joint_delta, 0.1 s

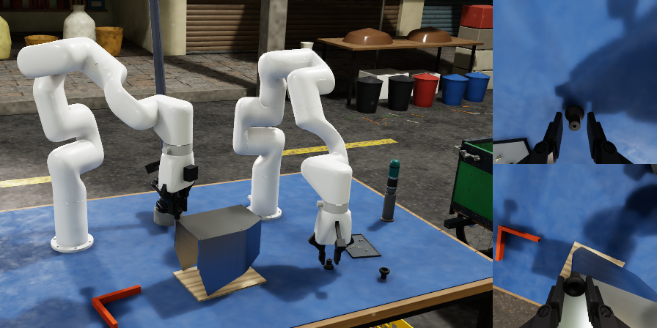R joints 34 -18 4 136 1 62 7, 355 -96 221, 0 0 -100, -50 87 0, 29. L joints 19 10 -19 141 6 30 -25, 472 335 42, 0 0 -100, -34 -94 0, 34. Camera 1766 -600 882, -84 42 -34, 43 90 5

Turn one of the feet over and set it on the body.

R500500500500500500500515 L500500500500500500500466
